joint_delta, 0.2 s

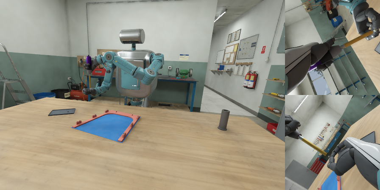R joints 3 21 -20 109 45 5 68, 513 -114 144, 48 86 19, 87 -49 0, 0, tips 18 40 106, 19 52 108, 7 45 63. L joints 74 9 -56 94 70 -46 -84, 552 -151 300, 75 -55 -37, 59 81 1, 0, tips 65 -96 79, 21 -30 76, 5 -27 63. Torso joints 249. Base. Camera 1187 598 353, -89 -40 -24, -42 91 4

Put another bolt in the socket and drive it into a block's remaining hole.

R500499501502500498500500t501505497i501495498m500500500 L498500498498501501498501t500501501i501500491m501495494
